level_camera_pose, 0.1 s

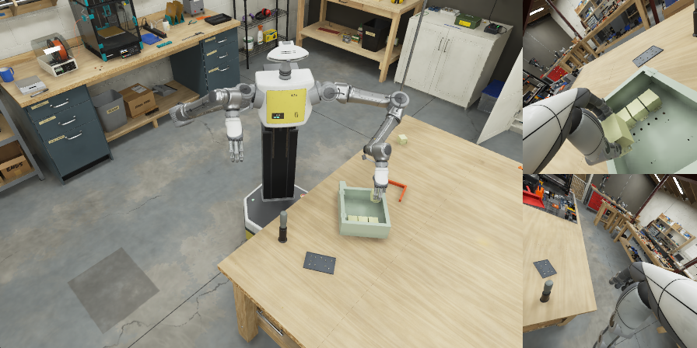R -114 1033 1279, 0 100 0, 9 0 -100, 104, tips 9 -10 133, 25 112 135, 7 113 135, -11 113 131. L 582 1391 1350, 7 100 -1, 11 0 99, 41, tips 14 -22 134, 26 -79 136, 7 -80 136, -11 -46 60. Base. Camera 1554, -1 68 74, 100 1 0
R471758570500600500509500400104t500500500i500500500m500500500r500500500 L645848587507600499511500599041t500500500i500500500m500500500r500500500 B500500500

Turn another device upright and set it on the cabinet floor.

L645851587507600500510500600026t500461486i498519495m499520493r500501501
